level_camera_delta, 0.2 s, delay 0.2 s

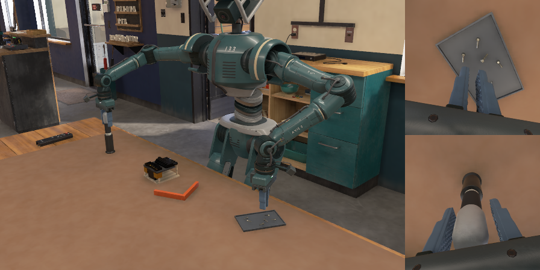R -480 570 1855, 0 100 0, -65 0 76, 48. L 189 666 1191, 0 100 0, -47 0 -88, 11. Base. Camera 722, -1 33 94, 100 3 0

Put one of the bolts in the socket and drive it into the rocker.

L505516510500473500500 B500500500
